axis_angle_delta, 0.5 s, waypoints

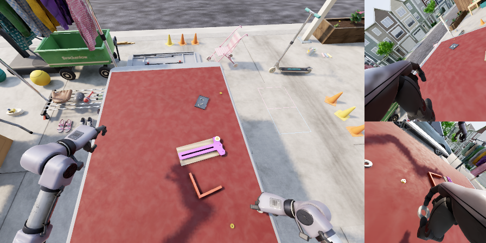R 258 -361 819, 2 -1 -100, 31 95 -1, 15, tips 15 25 108, 23 66 110, 5 45 63, -12 43 56, -28 40 51. L 509 361 1027, 26 0 -97, -91 34 -24, 26, tips 15 -18 108, 23 -75 110, 5 -43 74, -11 -40 66, -27 -37 60. Base. Head 0 58. Camera 229 0 1627, 53 0 -85, 0 -100 0

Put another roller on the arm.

right position: 14.5 2.3 6.2; rotation: -0.08 -0.12 -0.99 11.3; gripper: 0.1; thumb: 0.1 0.4 -0.1; index: 0.0 -0.4 -0.1; middle: 0.0 0.0 0.0; ring: 0.0 0.0 0.0; little: 0.0 0.0 0.0
left position: 0.0 0.0 0.0; gripper: 2.7; thumb: 0.0 0.0 0.0; index: 0.0 0.0 0.0; ring: 0.0 0.0 0.0; little: 0.0 0.0 0.0
head: 0.2 0.0
